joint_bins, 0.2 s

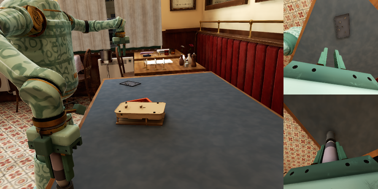R joints 17 89 -44 60 127 -73 -83, 280 -719 134, 0 0 -100, 94 -34 0, 33. L joints 51 79 -47 115 120 -113 -1, 384 416 252, 0 0 -100, 94 34 0, 22. Torso joints 373. Base. Camera 474 -1169 465, 2 95 -31, 100 -4 -6

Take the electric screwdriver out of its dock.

128 139 128 136 136 123 131 54 118 126 126 114 113 144 116 54 128 128 128 128
